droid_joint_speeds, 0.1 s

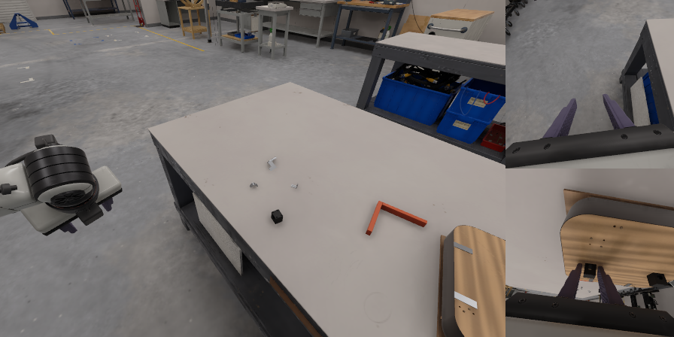R joints 60 81 -87 42 152 -83 68, 396 -594 84, 37 60 -71, -85 52 1, 37. L joints 65 63 -71 125 46 -106 107, 451 378 147, 34 46 -82, 80 -60 0, 64. Torso joints 338. Base. Camera 154 3 555, 76 2 -66, 3 -100 0

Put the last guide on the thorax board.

[0.01, 0.02, 0.01, -0.01, -0.02, -0.03, 0.00, 0.71, 0.00, 0.00, 0.00, 0.00, 0.00, 0.00, 0.00, 0.50, 0.000, 0.000, 0.000, 0.00]
